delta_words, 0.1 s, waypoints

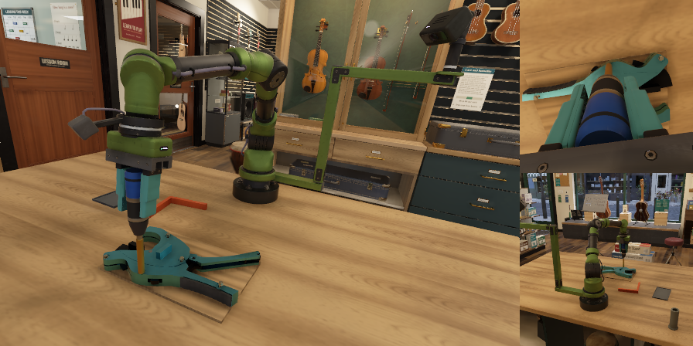R -192 217 415, -4 99 -12, -93 1 36, 37. Camera 388, 3 31 95, 100 -9 0

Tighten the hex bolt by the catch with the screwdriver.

R down 6 tipaway 0 close 36
